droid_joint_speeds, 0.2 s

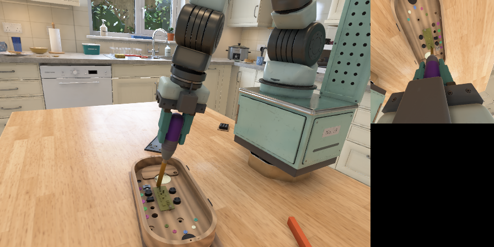R joints -8 31 4 126 -37 22 -32, 402 10 171, 13 -16 -98, 97 -20 16, 34. Camera 606 414 370, -47 -81 -35, -87 48 7

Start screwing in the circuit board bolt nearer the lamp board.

[0.68, 0.09, 0.58, -0.20, 0.15, 0.27, -1.02, 1.00]
